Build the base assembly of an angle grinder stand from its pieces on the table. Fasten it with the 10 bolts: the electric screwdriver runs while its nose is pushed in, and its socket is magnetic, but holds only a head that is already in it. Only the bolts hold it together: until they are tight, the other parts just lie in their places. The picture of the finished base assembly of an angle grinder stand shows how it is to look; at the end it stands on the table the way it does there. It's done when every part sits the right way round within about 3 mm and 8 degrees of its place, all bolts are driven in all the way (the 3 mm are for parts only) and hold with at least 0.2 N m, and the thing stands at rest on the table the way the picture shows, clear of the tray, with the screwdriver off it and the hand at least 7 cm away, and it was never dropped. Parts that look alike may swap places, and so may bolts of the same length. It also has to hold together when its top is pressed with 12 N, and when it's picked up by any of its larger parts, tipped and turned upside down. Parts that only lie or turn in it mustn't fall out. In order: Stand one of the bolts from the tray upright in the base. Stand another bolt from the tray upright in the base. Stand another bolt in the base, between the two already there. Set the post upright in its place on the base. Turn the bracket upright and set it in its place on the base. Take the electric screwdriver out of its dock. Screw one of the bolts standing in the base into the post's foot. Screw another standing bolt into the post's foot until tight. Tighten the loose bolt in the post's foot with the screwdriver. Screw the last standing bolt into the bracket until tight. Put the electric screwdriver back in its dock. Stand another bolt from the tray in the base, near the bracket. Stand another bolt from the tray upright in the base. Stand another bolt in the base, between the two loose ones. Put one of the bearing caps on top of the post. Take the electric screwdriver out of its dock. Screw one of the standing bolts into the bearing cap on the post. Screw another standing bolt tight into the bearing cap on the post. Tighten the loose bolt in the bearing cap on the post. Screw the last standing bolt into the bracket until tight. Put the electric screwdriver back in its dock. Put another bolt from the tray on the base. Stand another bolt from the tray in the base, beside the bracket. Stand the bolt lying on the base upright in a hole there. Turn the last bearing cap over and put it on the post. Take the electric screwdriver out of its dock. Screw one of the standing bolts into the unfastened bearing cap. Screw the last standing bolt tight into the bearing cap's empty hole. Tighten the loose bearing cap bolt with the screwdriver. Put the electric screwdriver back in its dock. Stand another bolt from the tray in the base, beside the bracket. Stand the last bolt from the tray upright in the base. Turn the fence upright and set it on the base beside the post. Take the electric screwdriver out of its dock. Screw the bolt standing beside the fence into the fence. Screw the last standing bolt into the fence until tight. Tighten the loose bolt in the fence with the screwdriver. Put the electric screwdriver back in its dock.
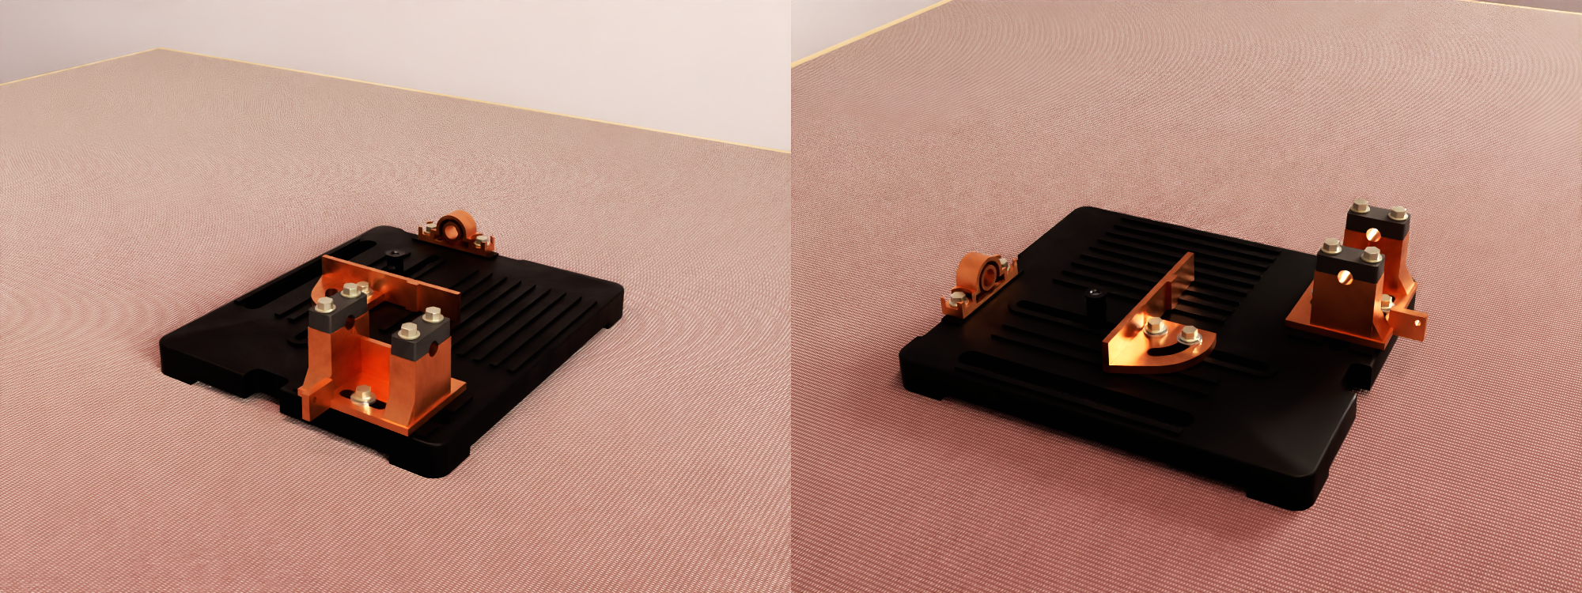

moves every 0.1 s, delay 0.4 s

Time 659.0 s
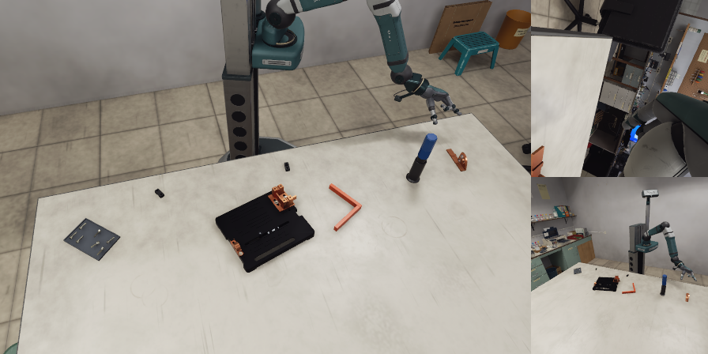C549 R675731536543547423587501549071t515488623i515605624m506544574e585627576

R500499500 B500500572
R499500492500501500500 B500500564
R499500483500503500500 B500500553
R500500475500504500500 B500500540
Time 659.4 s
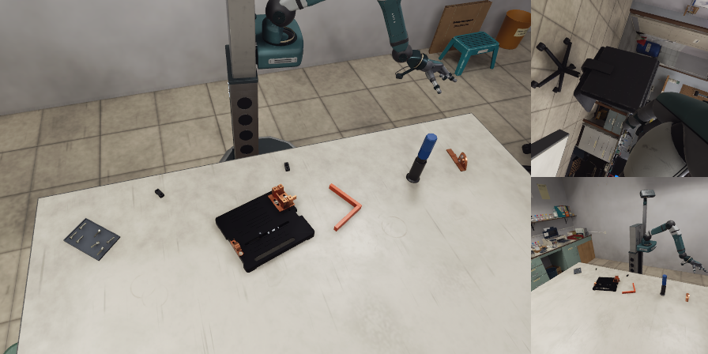C549 R686731583561547437571501570071t515488623i515605624m506544574e589627599

R501500468500506500500 B500500527
R501500463500506500500 B500500513
R500500460500507500500 B497500504
R499500465500506500500 B492500499
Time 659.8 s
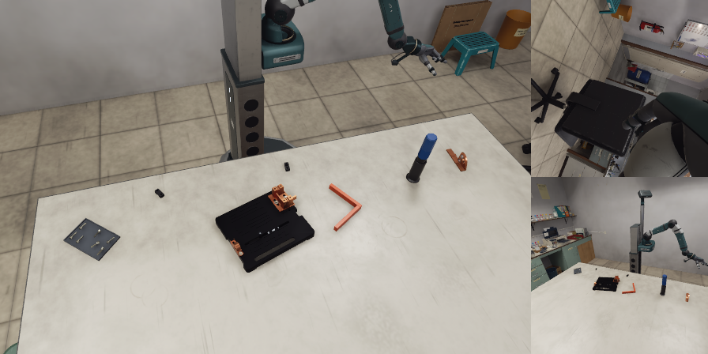C549 R687731606569547445562501578071t515488623i515605624m506544574e588627610

R499499475500504500500 B485500499
R499499486 B478500499
R499499494500501500500 B471500500
B464500500
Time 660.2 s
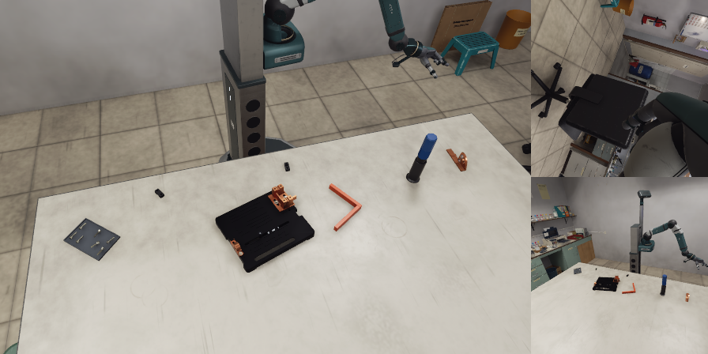C549 R685731594565547440568501574071t515488623i515605624m506544574e587627605

R499499499 B457500500
B451500500
B446500500
B442500500
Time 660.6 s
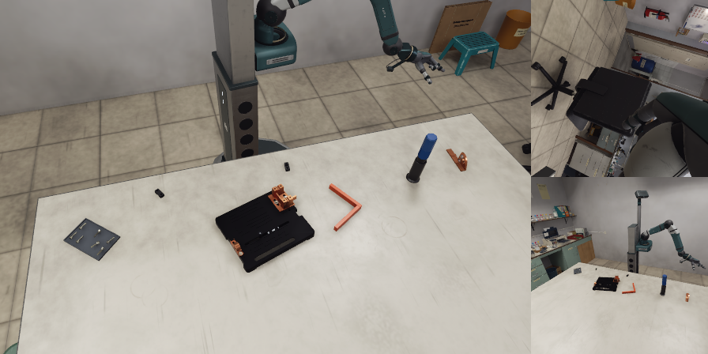C549 R676731588564548439569501573071t515488623i515605624m506544574e576627600

B437500500
B433500500
B429500500
B427500500
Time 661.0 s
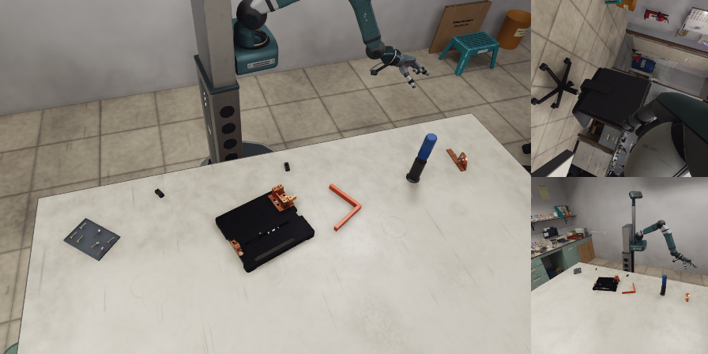C549 R655731581564547439569501573071t515488623i515605624m506544574e556627592

B425500501
B424500501
R500500501 B423500500
R500500500 B423500500
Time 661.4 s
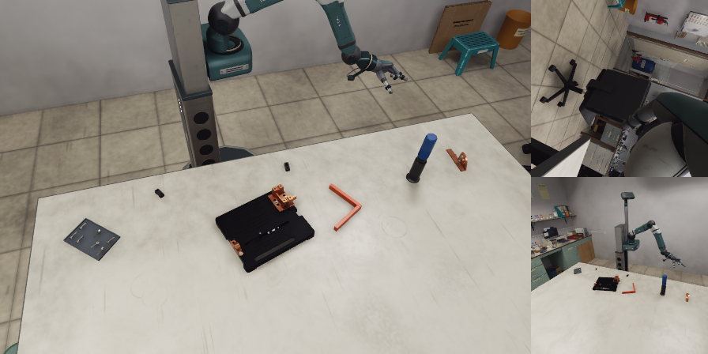C549 R628731571564547439569501573071t515488623i515605624m506544574e529627583

B424500500
B426500500
B427500500
B430500500
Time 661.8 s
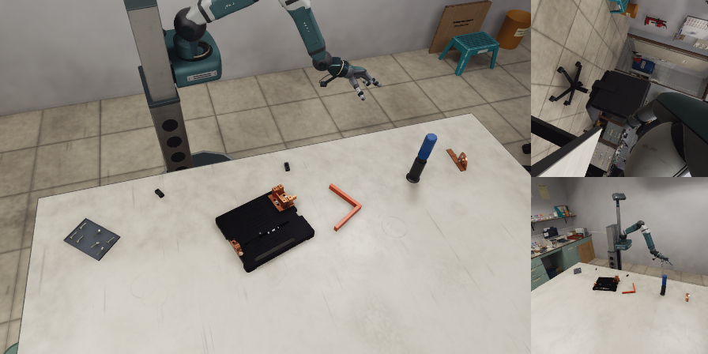C549 R599731560564547439568501573071t515488623i515605624m506544574e500627572

B433500501
B438500501
B442500500
B447500500
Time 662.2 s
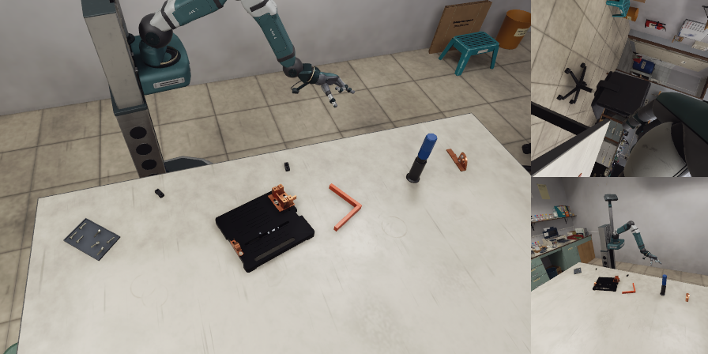C549 R567730549564547439569501573071t515488623i515605624m506544574e471627562

B452500500
B459500500
B465500500
B472500500
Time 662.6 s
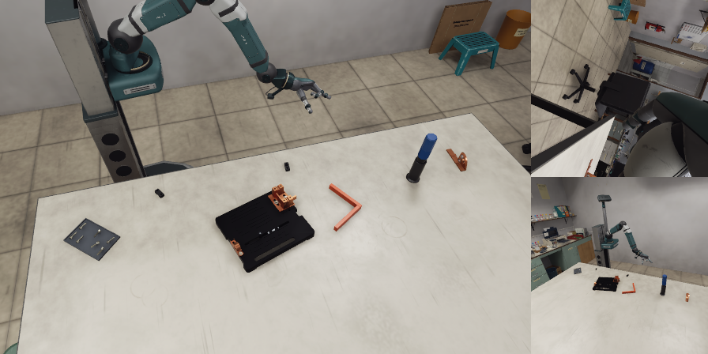C549 R548731542564547440568501573071t515488623i515605624m506544574e449627553

B479500500
B486500500
B493500500
hold
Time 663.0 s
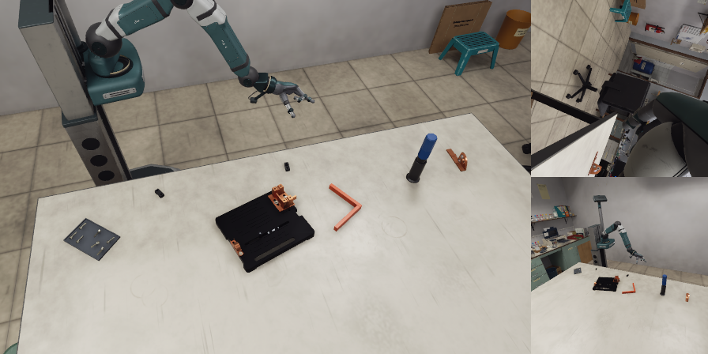C549 R533730536564547440568501573071t515488623i515605624m506544574e435627548

hold
hold
hold
hold
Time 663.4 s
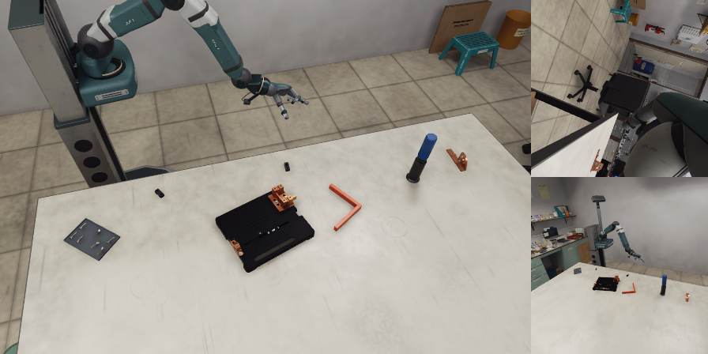C549 R530731535564547440568501573071t515488623i515605624m506544574e431627547

hold
hold
hold
hold
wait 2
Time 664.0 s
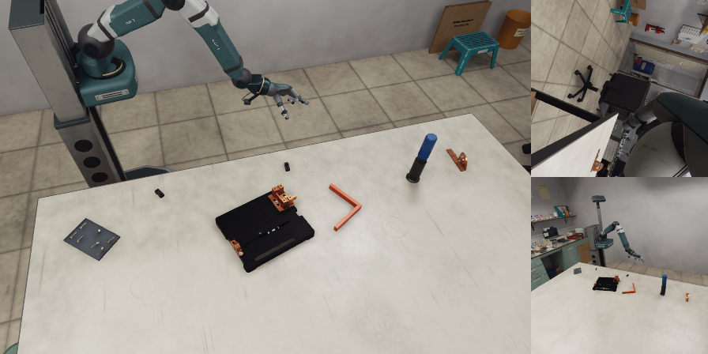C549 R530731535564547440568501573071t515488623i515605624m506544574e431627547

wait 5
R499500495501501500500
R498500489501503501500t500501500i500499500
R496501478502505501500
R493502468504507502500t500503501i500498501
R488503458505510502500
R485503454506511502500t500504501i500501500
R484504452506511502500i500499501
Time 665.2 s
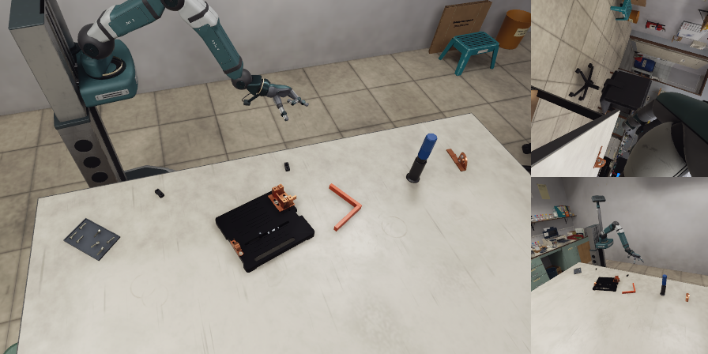C549 R529731531561549438571500571069t516489623i515602625m506544574e431627545

R484504452506511502500t500504500i500496500
R482504452506512502500t500508502i500492502
R480504452507512502500t500518502i500483503m501500497
R479503453506512502500t500525501i501476502
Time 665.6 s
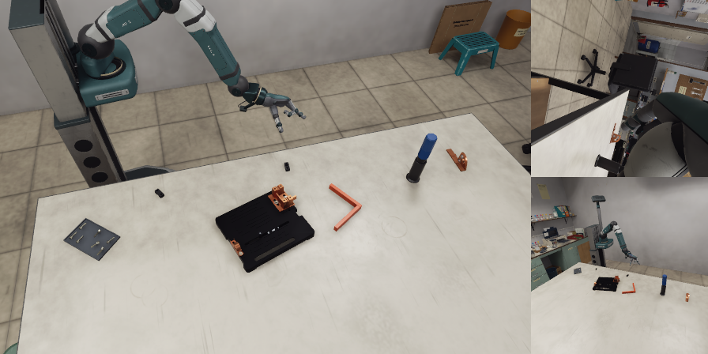C549 R523732513551556434580497559065t516493624i515602625m506544574e429626537

R477503455506512502500t500521500i501479501m500500497
R476503456506512501500t501523497i502477497m500500497
R475503456506512501500t501520496i501481495m500500497
R474504455506512501500t499479499i499521498m500499503
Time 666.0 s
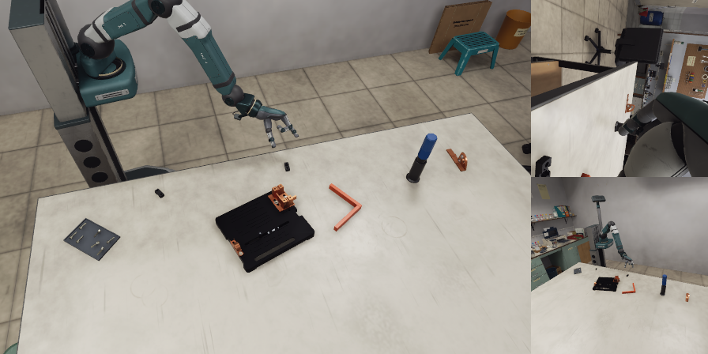C549 R515734494538563433589494545040t516509626i515585628m506544572e426625528

R473504456506513501500t499474500i498527500m500499504
R472504458506513500500
R471505460506512500500t500491498i500506497m500501502
R469505461506512501500t500501500i500499500
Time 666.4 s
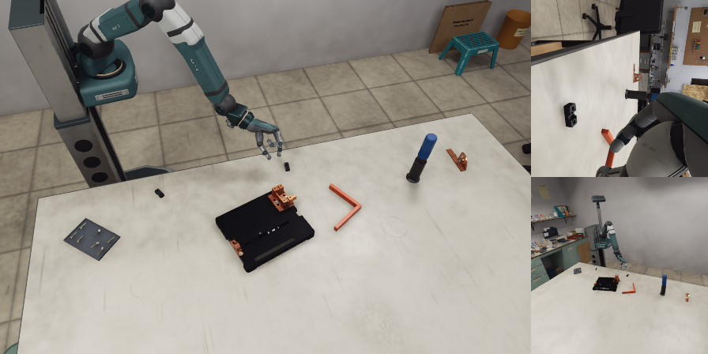C549 R505736476526570433595492529011t516528624i517565625m506543569e422624520

R468504461506513500500t500510500i500491500m500501499
R466503462506513500500t501520499i501482500m500500497
R465504463506513500500t501523497i501478498
R464504464506513500500t502526495i502475496m500500497
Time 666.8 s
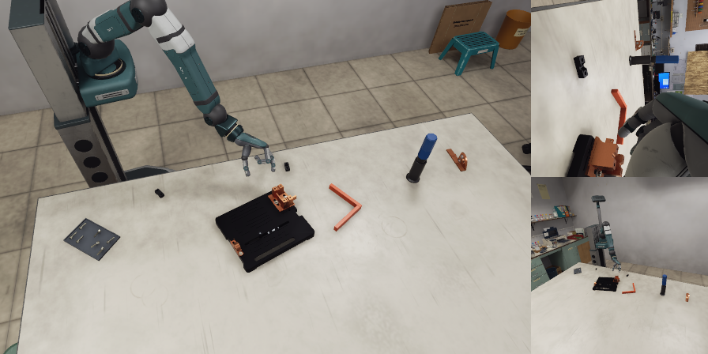C549 R493738460514576436599491511047t515504624i515589625m506543574e418623512

R463504466506513499500t502521495i502480495m500500497
R462503467506513499500t502512496i502488496m500500497
R461503468505513499500t501505498i501496498m500500497
R461504470505513499500t500499500i500501500m500500497
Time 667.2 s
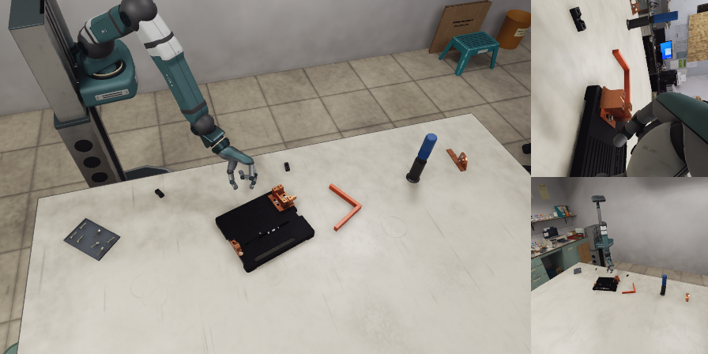C549 R478740446503581442599490492012t516528622i516566624m506543571e412623505

R461504472506513499500t500499501m500500497
R459503474506513499500t500499501m500500497
R458503475505513499500m500500497
R457503476505513498500
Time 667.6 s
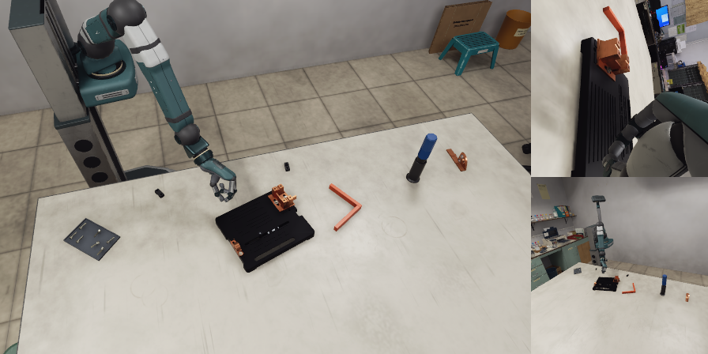C549 R463742434495586449596490473000t518540619i518555620m506544567e406622498

R457503476505513498500t500501499m500501498
R456503477505513498500
R456504479505513498500m500501499
R455504481505514498500t500499500m500501499
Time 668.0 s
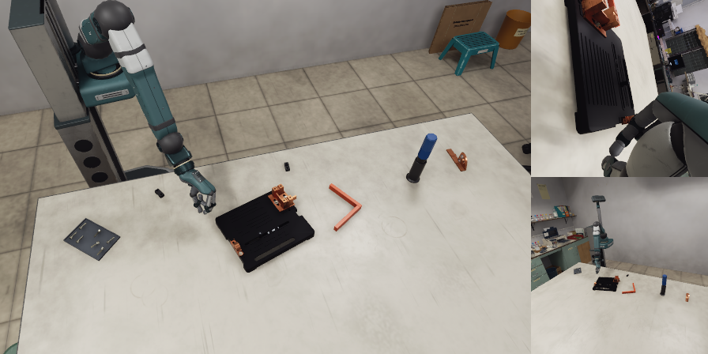C549 R446744424488590458589490455000t518538620i518556620m506544563e398622493

R455504483505514498500t500499500
R455503484505513498500
R456504485505513498500t500501500
R456504486505514497500t500500501
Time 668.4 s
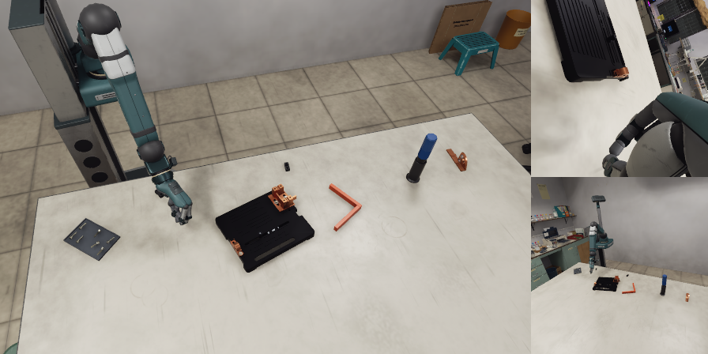C549 R428745416484593467578492438000t518539619i518556620m506545562e390621488

R456503488504514497500t500501500
R454503491504513497500t500499500
R454504493504513497500t500500499
R454505494504514497500t500499500
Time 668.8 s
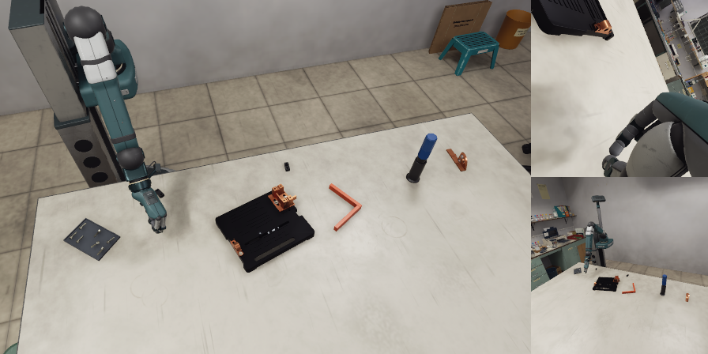C549 R411747411482596477564494424000t518539619i518556620m506545562e382622484

R454505495504514497500t500501500
R453505497504514497500t500500501
R453504498504514497500t500501500
R457504499503513497500t500499500
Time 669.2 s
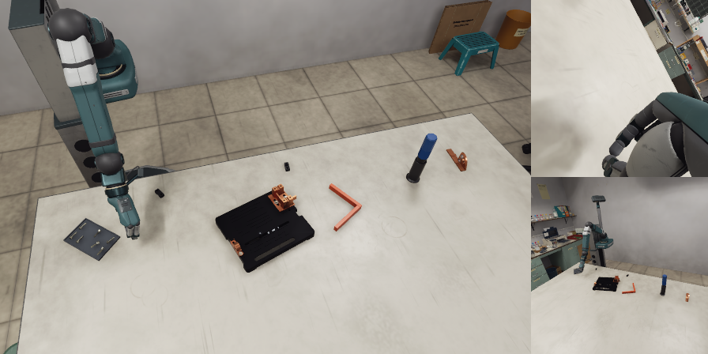C549 R392749408483598486548496412000t518539619i518556620m506545562e374621482

R463504500503511498500t500500499
R472503501502508499500t500499500
R482502500501505499500t500504499i500496499
R490501500m500500501
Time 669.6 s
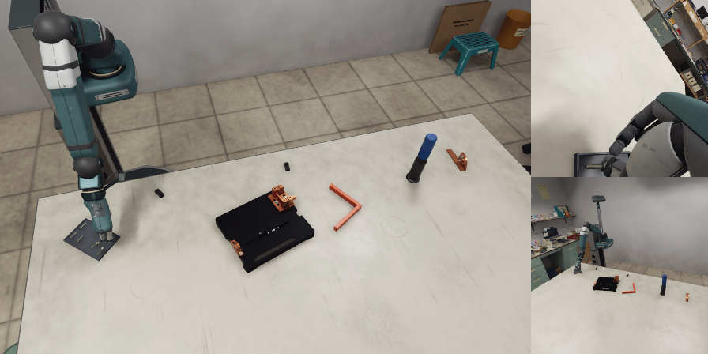C549 R375751407486599495530499405000t518539619i518556620m506545562e365622480

R496500500501501500500
hold
R499499500500500500500
hold
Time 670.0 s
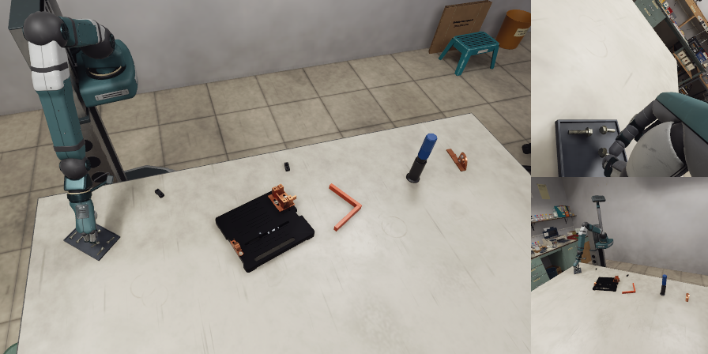C549 R367752408488599498522501402000t518541618i518554620m506545562e361622479

hold
hold
hold
Rt501500500i500500501m500500501
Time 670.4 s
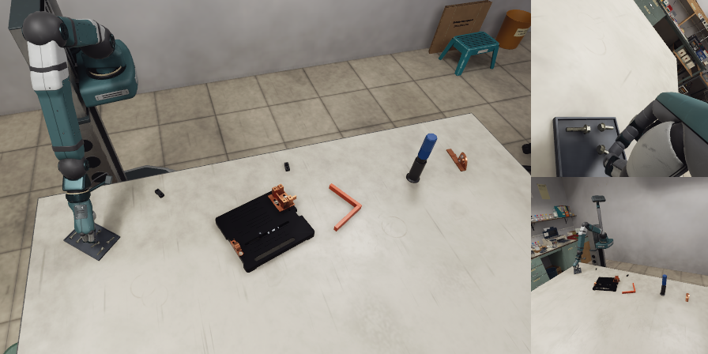C549 R366752408487599498522501402000t518541618i518554620m506545562e361622479

Rt498488505i499515506m500498503
Rt498464508i498536507m500499508
Rt498455506i498542504m500499507
Ri499531499m500500506
Rt499479497i499517497m500500505
Rt499491498i500506498m500500504
hold
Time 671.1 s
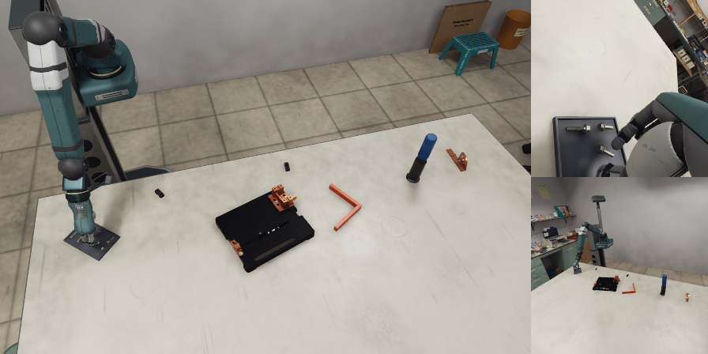C549 R366752408487599498522501402048t516505627i515592627m506544570e361622479

hold
hold
hold
hold
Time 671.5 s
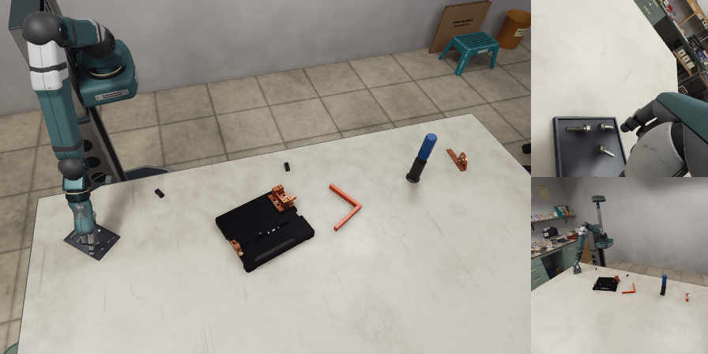C549 R366752408487599498522501402066t515491624i515601625m506544574e361622479

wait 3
Rt500504501i500497501
Rt501513500i500485496
Ri500486496
Rt500509497i500488492
Rt500507493i501488485
Rt500511486i501489487
Rt500510485i501490491
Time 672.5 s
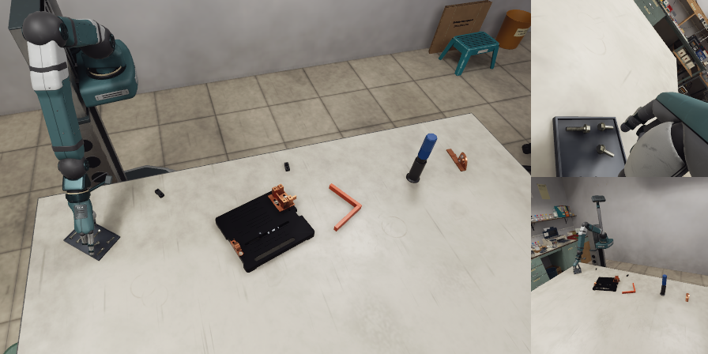C549 R366752408487599498522501402054t515499625i515591625m506544574e361622479

Rt501511488i501492497
Rt501511494i502488500
Rt501510498i501495500
Rt501510499i501495500
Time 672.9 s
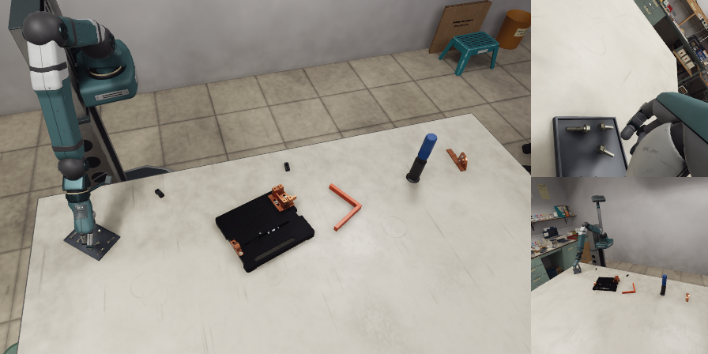C549 R366752408487599498522501402033t516512615i516576609m506544574e361622479

Ri500497500
Rt501505500
Rt499498499i500496498
Rt500506497i502489495m500500497
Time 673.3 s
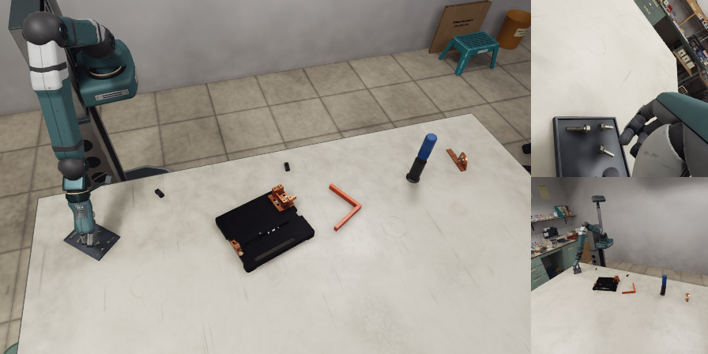C549 R366752408487599498522501402015t517525607i518566608m506544574e361622479

Rt501514493i503484491
Ri503486493m500500497
Rt500497502i498509504m500500502
hold
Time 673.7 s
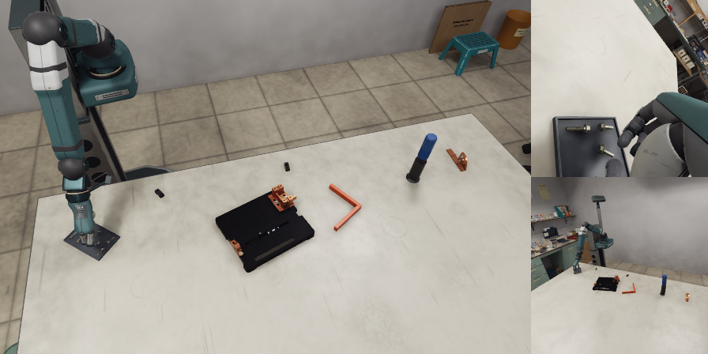C549 R366752408487599498522501402009t517529606i518562607m506544574e361622479

Ri498511505
Rt500496502i499504502
hold
hold
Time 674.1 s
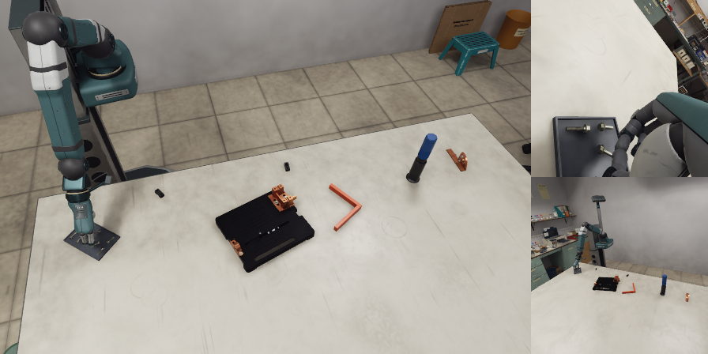C549 R366752408487599498522501402000t518537603i520555604m507544572e361622479

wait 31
R500501499
R501506496501502498500
R502511494503504497500
R502515494503504497500
R501515496502503498500
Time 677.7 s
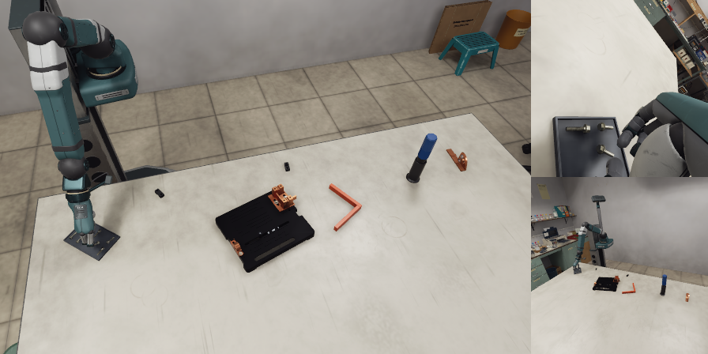C549 R366752407488599498522501402007t518531606i518563608m507544574e361622479

R501511498
R501507499
hold
hold
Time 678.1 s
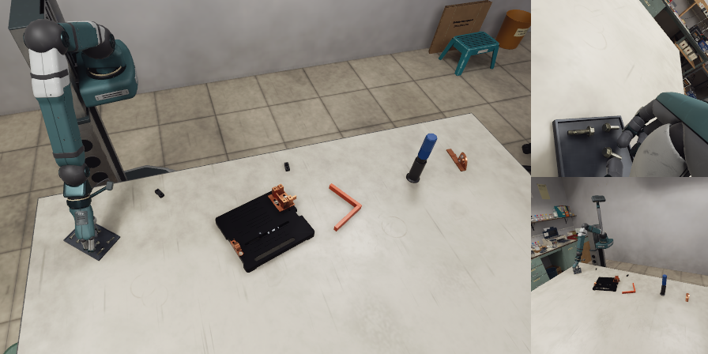C549 R367757406491600502517504402007t518531606i518563608m507544574e361627476

hold
hold
Ri499500500
hold
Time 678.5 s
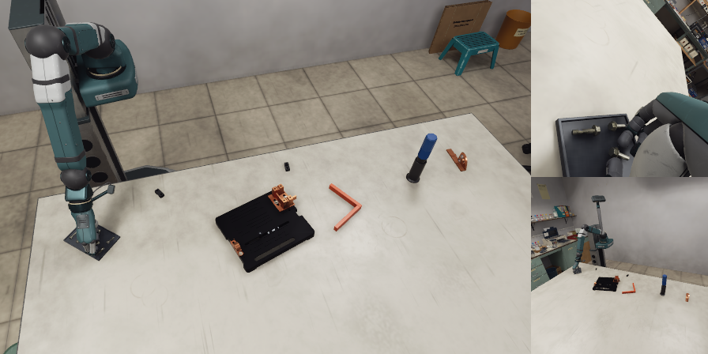C549 R367759405491600502517504401007t518531606i518563608m507544574e361628476

hold
Rt500505500i501495500
hold
Ri501495500
Ri500495500
Rt500501500i500495500
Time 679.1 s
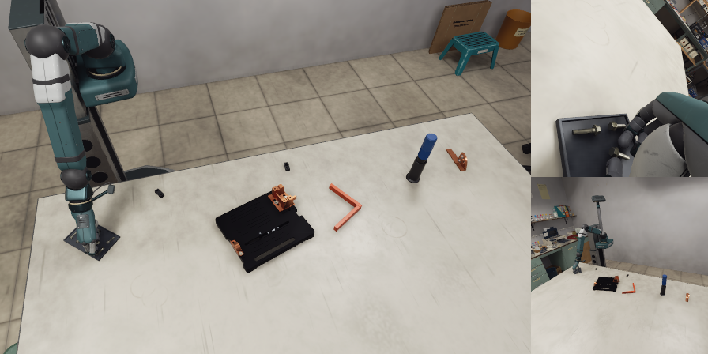C549 R367759405491600502517504401007t518531606i518563608m507544574e361628476

Rt500496500i500497500
Rt500501498i500497498
Rt501506497i502494496m500500497
Rt501511495i502491494
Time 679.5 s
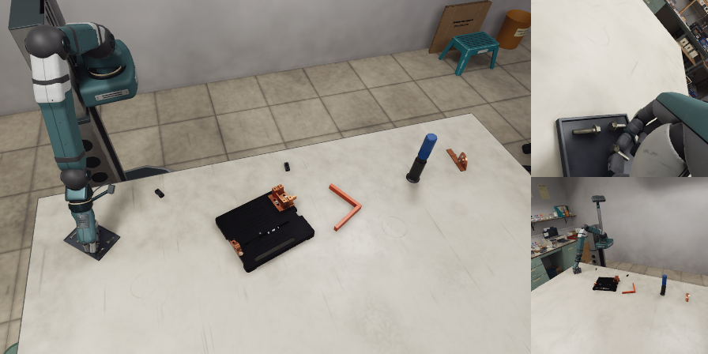C549 R367759405491600502517504401000t518536606i518557608m507544574e361628476

Ri501493496m500500497
Ri501492496m500500497
Rm500500497
Rm500500497
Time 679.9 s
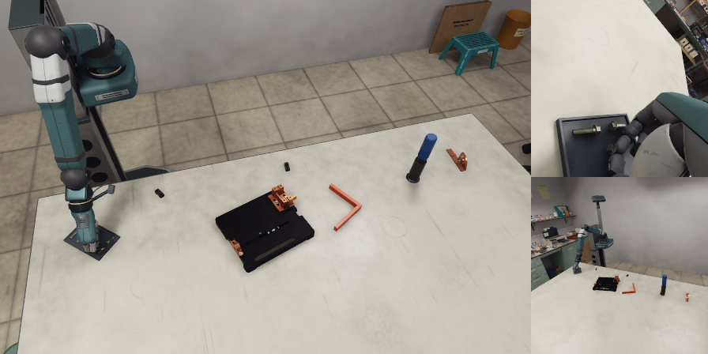C549 R367759405491600502517504401000t518537605i520553607m507544572e361628476

Rm500500497
Rm500500497
Rm500500497
Rm500500497
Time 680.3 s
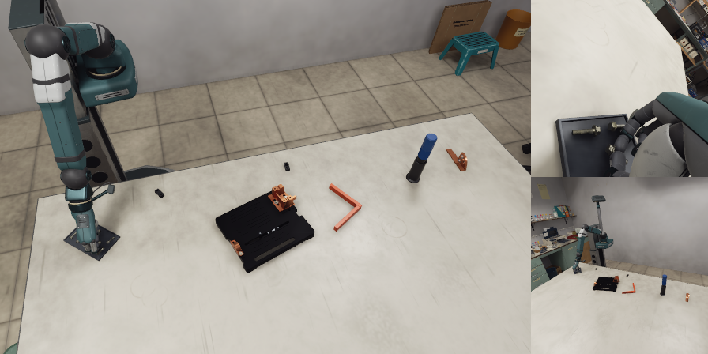C549 R367759405491600502517504401000t518538605i522552607m507544569e361628476

R500499500m500501498
R500496500m500501498
R500492500t502508496
R500488500
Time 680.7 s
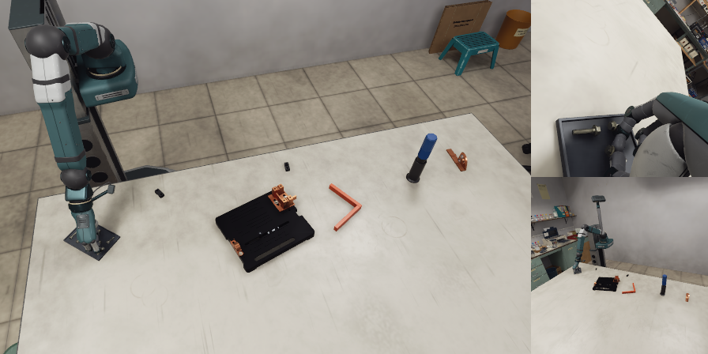C549 R367759405491600502517504401000t518538605i523552607m507544564e361628476

R500487500
R500489500
R500493500
hold
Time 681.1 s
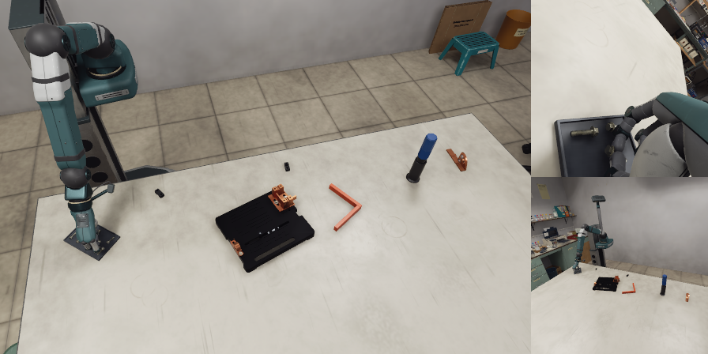C549 R367757405491600502517504401000t518538605i523552607m507545563e361626477

hold
Ri498492495
hold
hold
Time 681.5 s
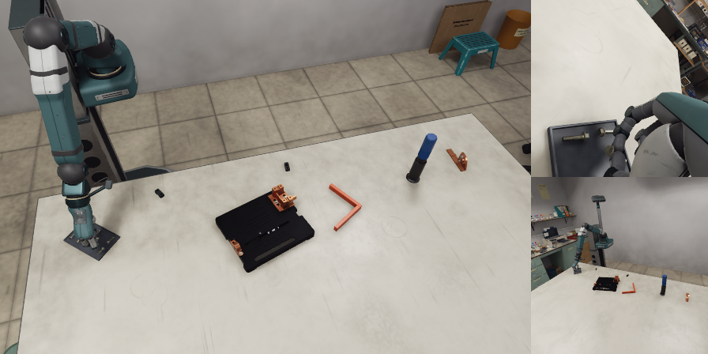C549 R367753405491600502517504401000t518538605i523552607m507545563e361624478

Rt503508496
hold
hold
hold
hold
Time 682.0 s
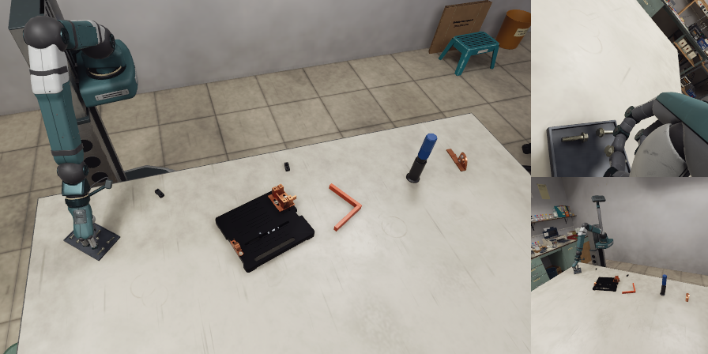C549 R367753405491600502517504401000t518538605i523551607m507545563e361624478

R500497500
R500493500
R503488499
R508484497500499500500
R516484493500498499500
